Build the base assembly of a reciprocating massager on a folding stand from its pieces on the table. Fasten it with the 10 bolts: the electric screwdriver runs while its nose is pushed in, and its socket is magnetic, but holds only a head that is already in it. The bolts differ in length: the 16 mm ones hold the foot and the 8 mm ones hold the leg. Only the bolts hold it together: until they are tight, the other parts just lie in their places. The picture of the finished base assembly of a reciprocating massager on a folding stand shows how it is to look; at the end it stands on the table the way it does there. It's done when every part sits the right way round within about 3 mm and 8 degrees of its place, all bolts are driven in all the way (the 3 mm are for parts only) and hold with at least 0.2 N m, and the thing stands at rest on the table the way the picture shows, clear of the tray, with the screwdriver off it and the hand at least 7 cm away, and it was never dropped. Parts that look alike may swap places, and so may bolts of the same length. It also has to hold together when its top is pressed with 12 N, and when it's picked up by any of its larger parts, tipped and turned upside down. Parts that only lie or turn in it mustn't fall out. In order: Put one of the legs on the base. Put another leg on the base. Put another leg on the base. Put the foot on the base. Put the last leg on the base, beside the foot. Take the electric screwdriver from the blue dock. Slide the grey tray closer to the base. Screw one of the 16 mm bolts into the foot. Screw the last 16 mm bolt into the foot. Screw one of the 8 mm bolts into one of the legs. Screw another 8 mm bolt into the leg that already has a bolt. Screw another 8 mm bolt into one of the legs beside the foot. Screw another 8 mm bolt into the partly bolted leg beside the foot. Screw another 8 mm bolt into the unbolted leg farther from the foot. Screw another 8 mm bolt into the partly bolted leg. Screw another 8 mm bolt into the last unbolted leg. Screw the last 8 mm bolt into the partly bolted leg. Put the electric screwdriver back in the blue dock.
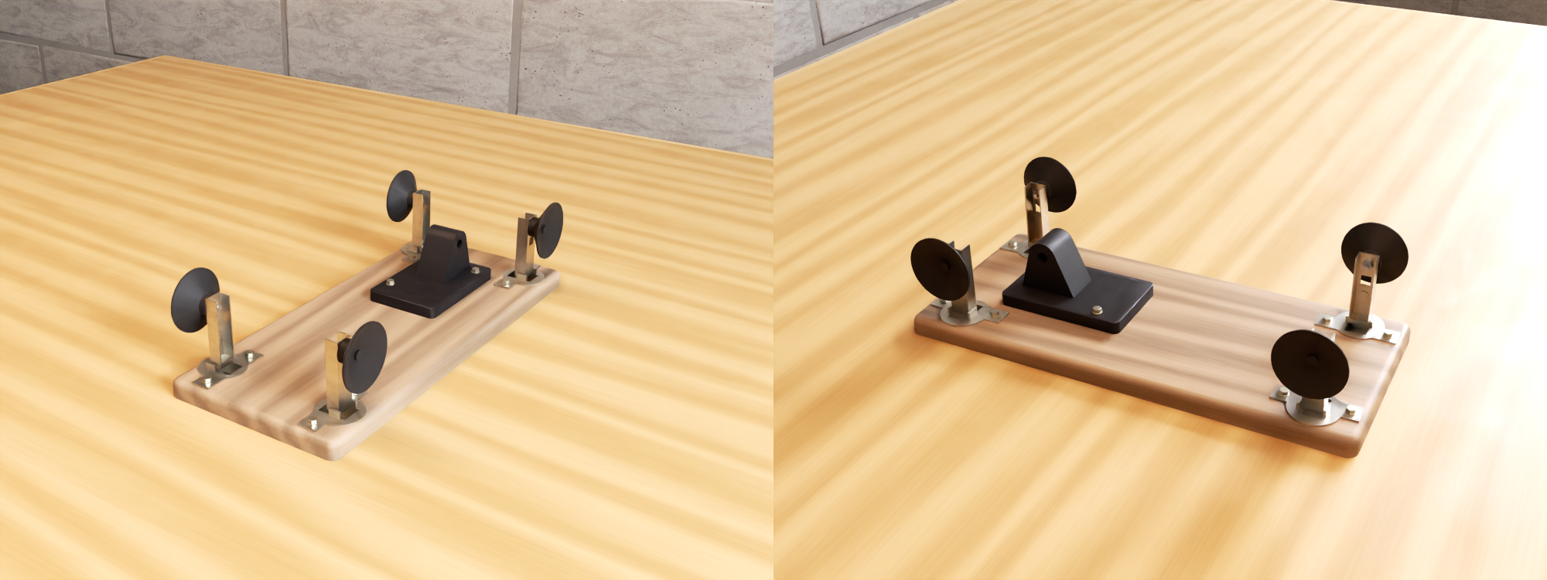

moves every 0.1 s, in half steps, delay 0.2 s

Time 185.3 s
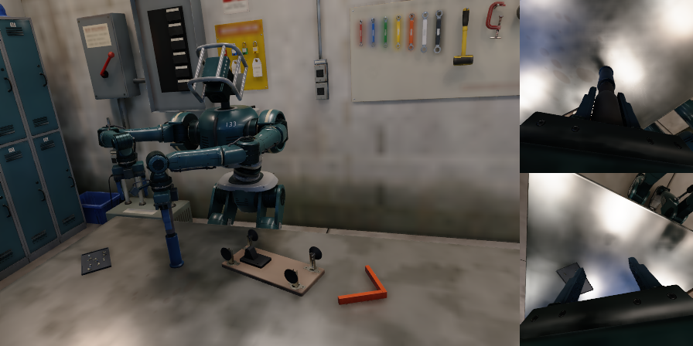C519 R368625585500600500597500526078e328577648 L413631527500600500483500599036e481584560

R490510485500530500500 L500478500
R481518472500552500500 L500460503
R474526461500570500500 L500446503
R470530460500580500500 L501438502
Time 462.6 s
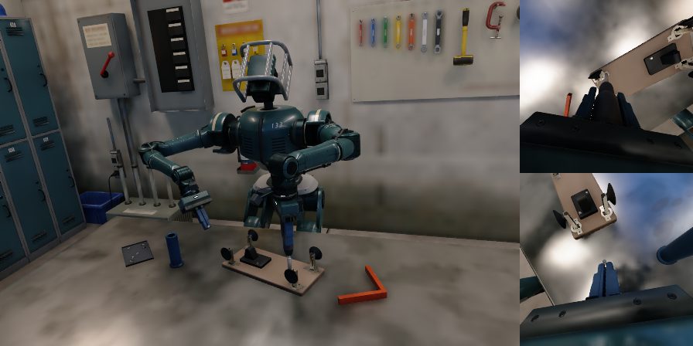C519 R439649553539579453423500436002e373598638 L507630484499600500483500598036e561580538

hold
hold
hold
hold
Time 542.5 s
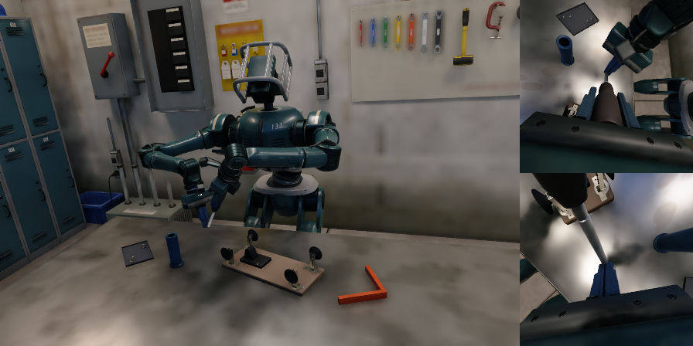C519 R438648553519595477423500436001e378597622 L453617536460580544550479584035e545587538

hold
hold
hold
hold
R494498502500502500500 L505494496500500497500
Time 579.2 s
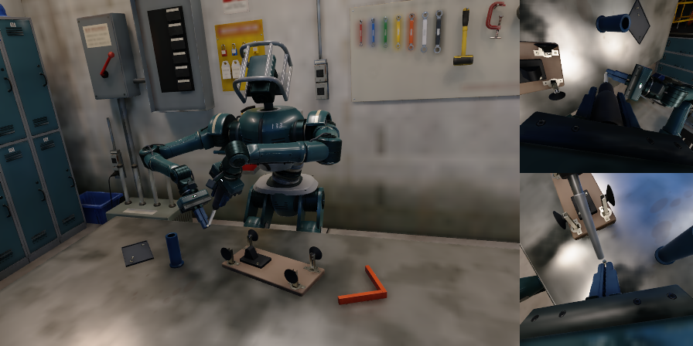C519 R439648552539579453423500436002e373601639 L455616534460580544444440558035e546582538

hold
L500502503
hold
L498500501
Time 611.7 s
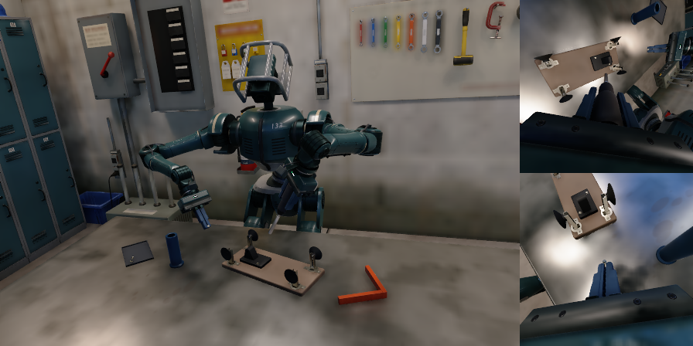C519 R439649553539579453423500436002e373601639 L506610505459585535467451581035e578579542

L407502555513486494500
L406500556512486495500
L404500558513488494500
L406502556513488494500
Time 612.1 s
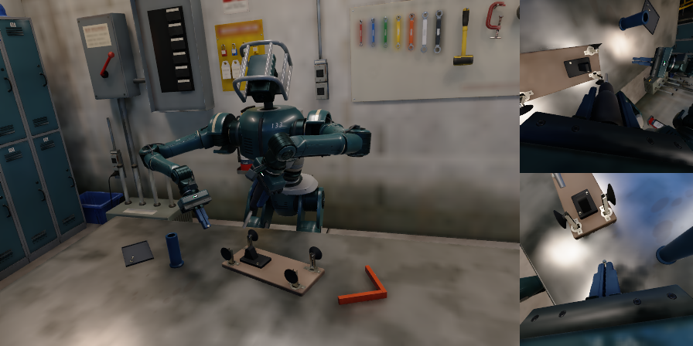C519 R439649553539579453423500436002e373601639 L484611518460583539457446572035e569578539

L412504554512486495500
L425506548510488496500
L441510542510492496500
L463512527
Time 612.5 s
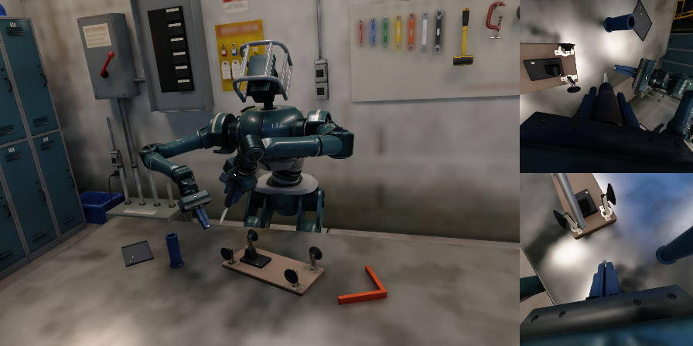C519 R439649553539579453423500436002e373601639 L464612530460581542448441562035e555578538

L481512514
L493506504500498500500
hold
hold
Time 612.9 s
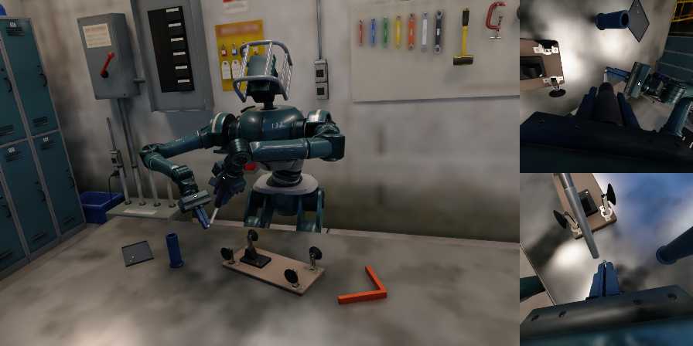C519 R439649553539579453423500436002e373601639 L457615535460580544445440558035e548580538

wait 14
L498500501
L494502500
L492506497
L490508498
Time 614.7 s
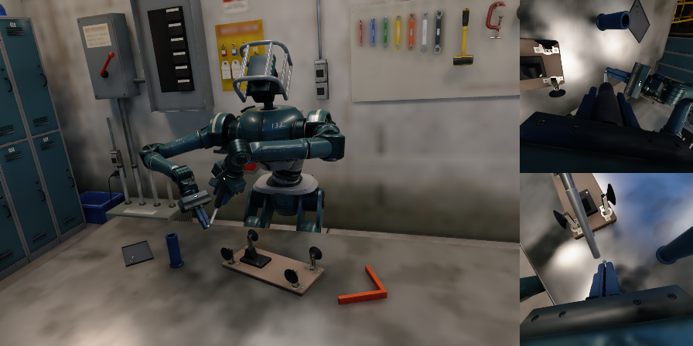C519 R439649553539579453423500436002e373601639 L456615535459580544445440558035e548580538

L491508502
R500498500 L494504502
L497502500
L499502498
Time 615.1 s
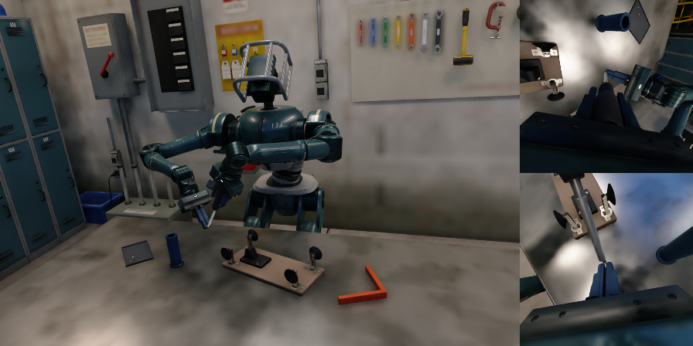C519 R439649553539579453423500436002e373601639 L455617535460580544445440558035e546580538

L498502501
hold
L501502502
L501502502
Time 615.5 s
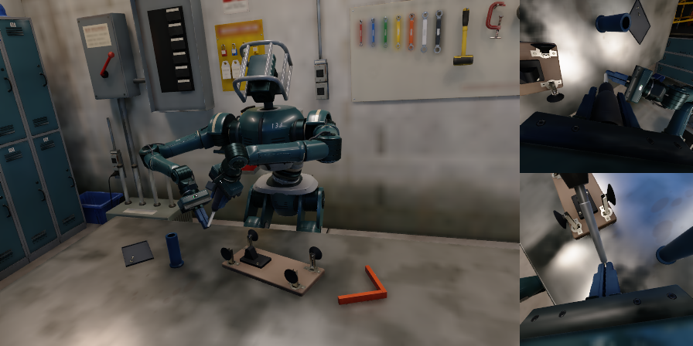C519 R439648553539579453423500436002e373601639 L454617535459580544444440558035e546581538

L500502503497510505500
L500500503488526513500
L498500504477546525500
L498498504468566536500
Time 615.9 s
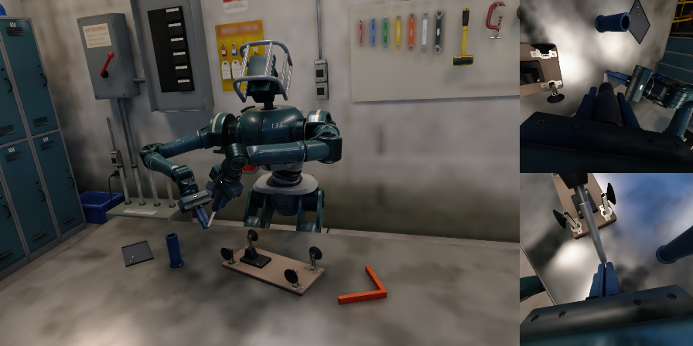C519 R439649553539580454423500436002e373601639 L454618535459580544447440560035e546581538

L500498503463578543500
L500498503462580544500
L500498503463574540500
L500498503469564535500
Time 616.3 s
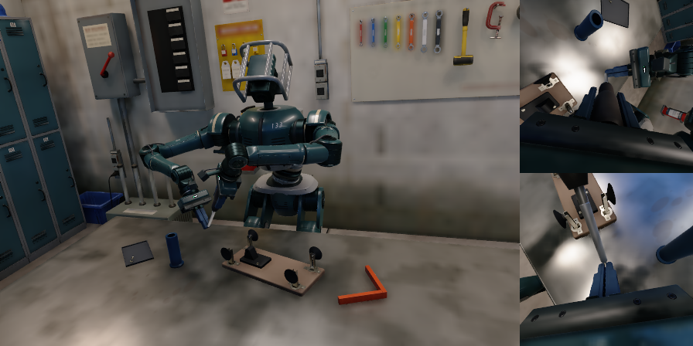C519 R439649553539579453423500436001e373601639 L454617535459580544496451587035e546584538

L500498503477544525500
L501498502489522512500
hold
L500498500
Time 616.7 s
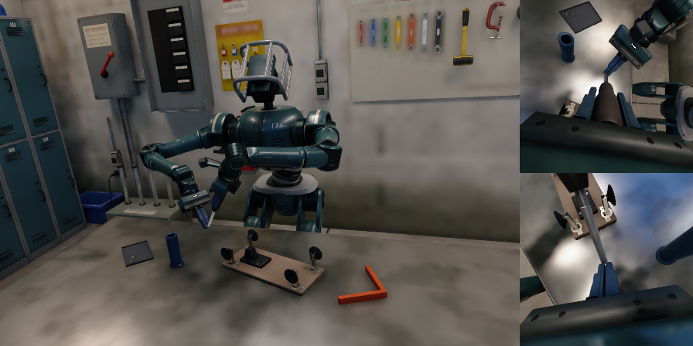C519 R439648553539579453423500436001e373601639 L453617536459580543549479585035e545588538

hold
hold
hold
hold
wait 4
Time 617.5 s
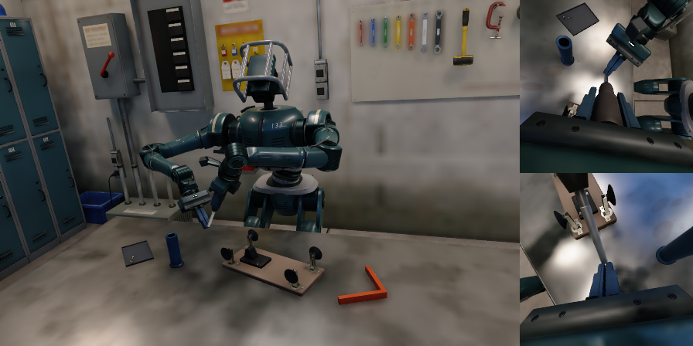C519 R439648553539579453423500436002e373601639 L453617536460580544550479584035e545588538

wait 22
R500502500501500502515
R500502500501500502508
hold
hold
hold
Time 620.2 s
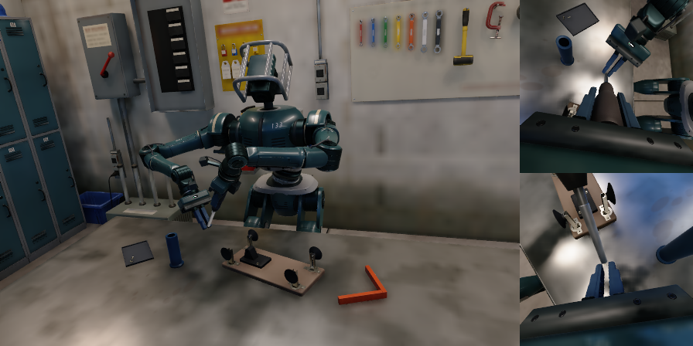C519 R439649553539580454423500436010e373601639 L453617536460580544550479584035e545587538

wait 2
R497498503 L506494498
R491496508502504499504 L513488494499498498500
R476494506509514495500 L531476484498494494500
R459496502519528491500 L550468475497490487500
R444500494528544486500 L569466466494484481500
R433506484538558483500 L586472459490480477500
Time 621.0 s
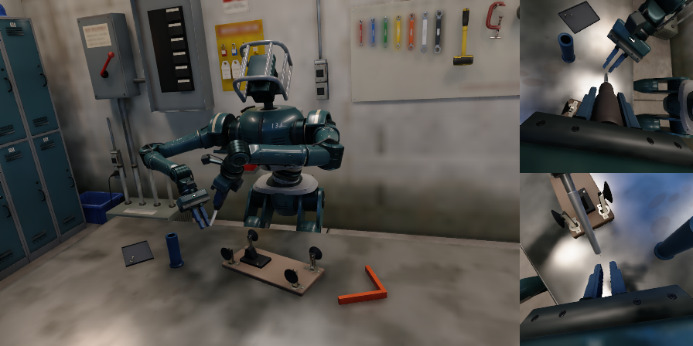C519 R436648554538580454420503440014e372600641 L457615534460582542547479585035e548586538

R426510480541568483500 L592480454489478475500
R428510478541572483500 L590486450489476475500e551466506
R429512480539572487503 L591490452487476477500
R429512480538574488500 L594496452487476477500
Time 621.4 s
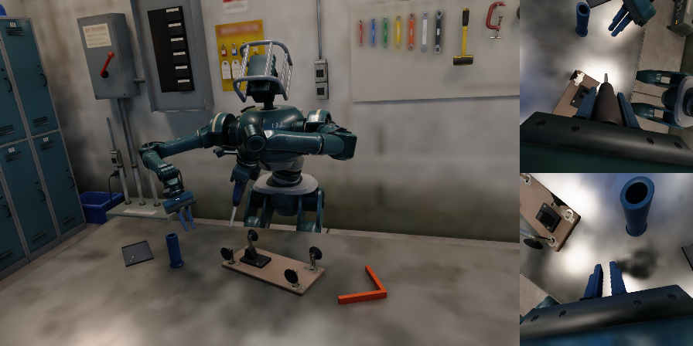C519 R422649551530587462405525481014e372599639 L475609526469590531531478593035e558579538

R431514479535576491496e508490466 L594500452486476478500
R429514474532576494500 L592502454486476478500
R428512476530576498500 L592508454486474481500
R431512479528578499500 L589518453484474482500
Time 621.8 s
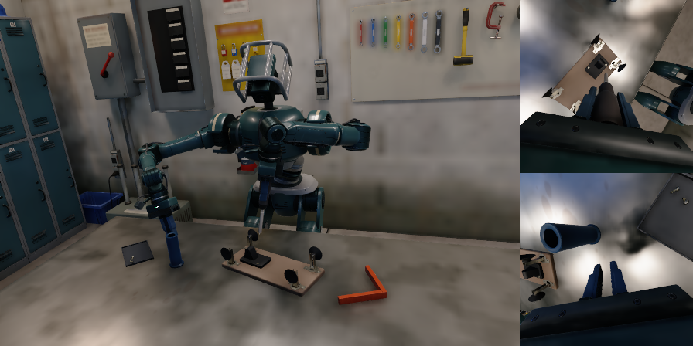C519 R406652546521594474415531542011e374598633 L495608515481597517509484598035e570574540

R431512479527580500500 L579530457485478483500
R428514478524580503500 L566542466488482486500
R428514481522578507500 L544550477492488491500
R432512483521576508500 L522550489496494495500
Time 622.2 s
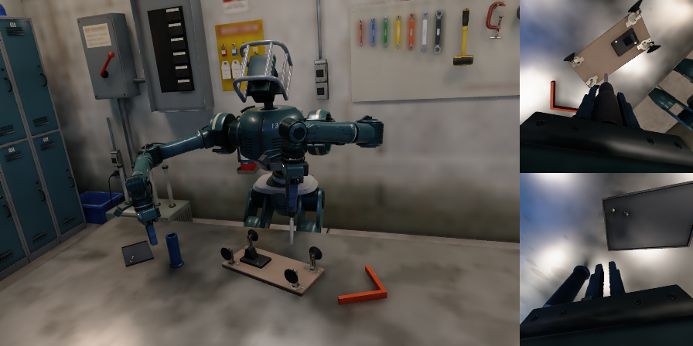C519 R388655540510599488463515592011e379597621 L516614504494600502487497599035e582575544

R441514485515564508500 L507540496e507510502
R457520487509546508500 L502526499
R475522493505526506500 L500510500
R490518495501510502500
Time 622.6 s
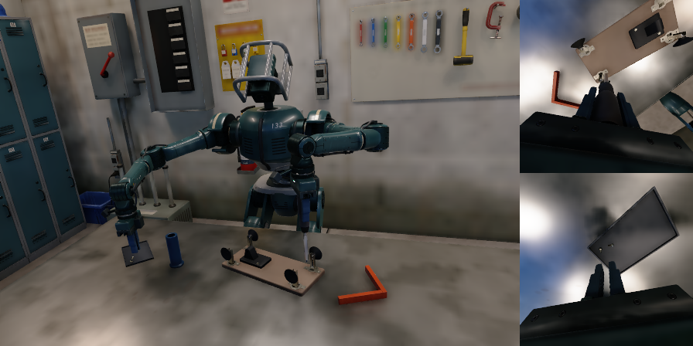C519 R376658537502600498510502600011e383597613 L521623502497600500483500599035e585577544

R497510497500502500500
hold
R500500500
hold
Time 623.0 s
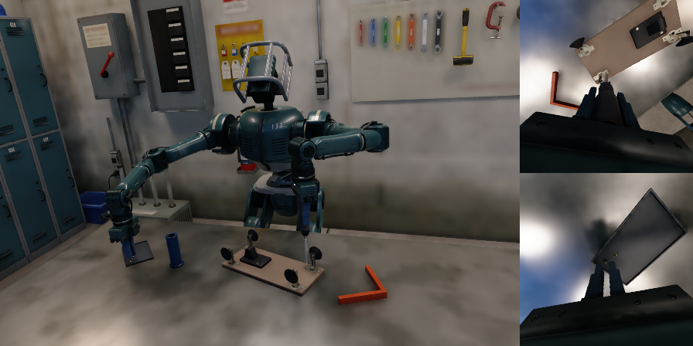C519 R372662536500600501522499598011e386598609 L521625502497600500483500599035e585578544

hold
hold
hold
hold
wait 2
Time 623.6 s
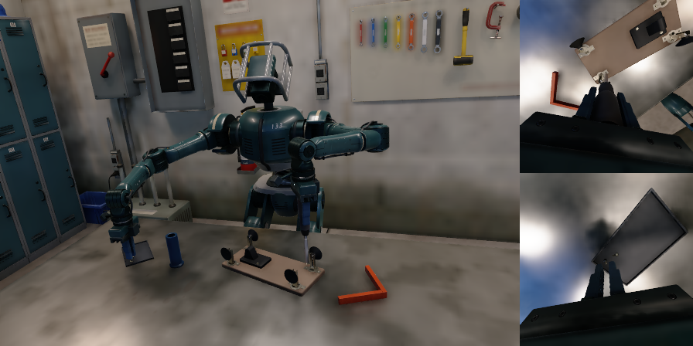C519 R372662536500600500522500598011e386598609 L521625502497600500483500599035e585578544

hold
hold
hold
hold
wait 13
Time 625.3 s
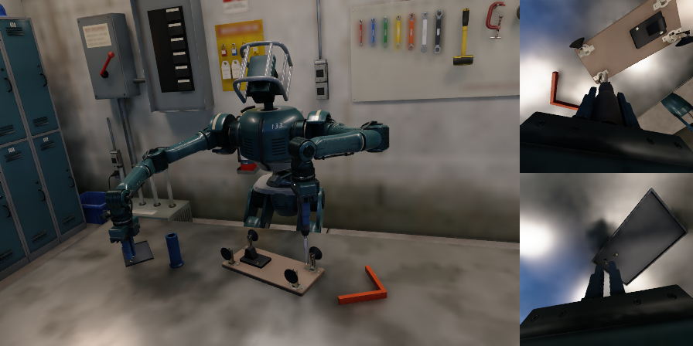C519 R372662536500600500522500598011e386598609 L521625502497600500483500599035e585578544

hold
hold
hold
hold
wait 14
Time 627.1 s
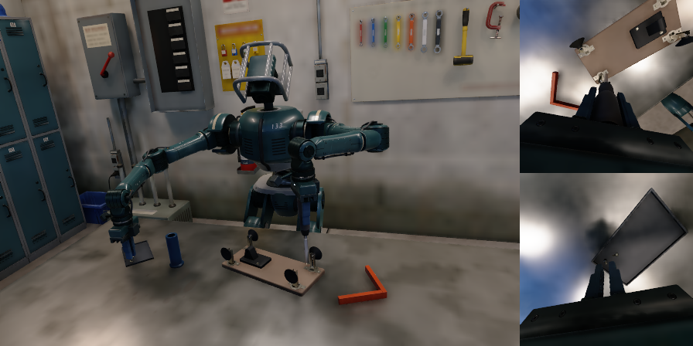C519 R372662536500600500522500598011e386598609 L521625502497600500483500599035e585578544

hold
hold
hold
hold
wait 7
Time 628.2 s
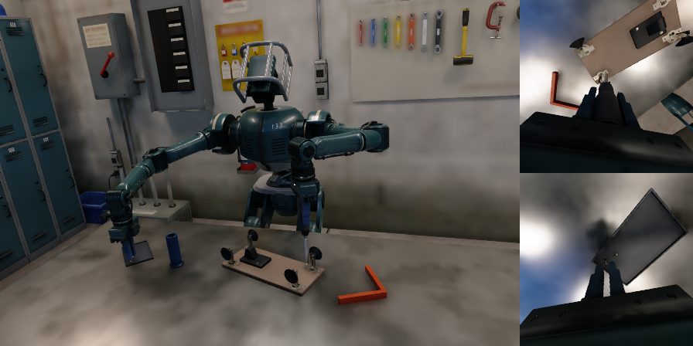C519 R372662536500600500522500598011e386598609 L521625502497600500483500599035e585578544

hold
hold
hold
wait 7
L500500500
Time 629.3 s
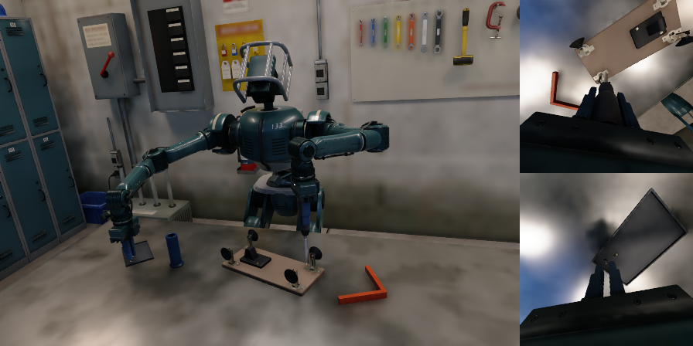C519 R372662536500600500522500598011e386598609 L521625502497600500483500599035e585578544

R500504500 L496504498
R500508500 L495506497
R500512500500502500500 L496506498
R501514502 L500504500
R501514502 L501504502
